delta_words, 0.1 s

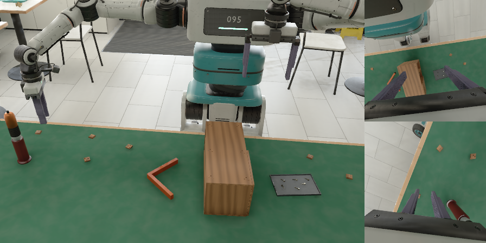R -531 722 1059, 1 100 0, 17 0 -99, 40. L 281 481 969, 0 100 0, 100 0 -10, 128. Base. Camera 813, 1 57 82, 100 -1 0

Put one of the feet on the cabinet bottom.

R left 32 down 24 away 11 cw 6 L right 0 tipaway 0 B500500500
